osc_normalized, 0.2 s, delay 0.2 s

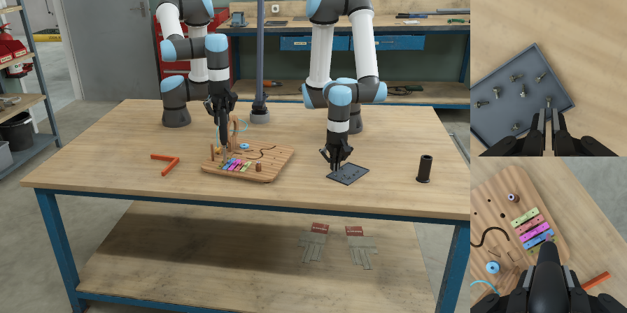R 544 -51 231, 2 0 -100, 74 -67 1, 30. L 516 365 46, -1 0 -100, 39 -92 0, 6. Camera 1915 318 796, -87 -21 -46, -21 98 -5

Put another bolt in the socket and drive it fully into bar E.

[-0.004, 0.007, -0.020, 0.000, 0.000, 0.000, 0.52, -0.001, -0.007, -0.027, 0.000, 0.000, 0.000, 0.81]
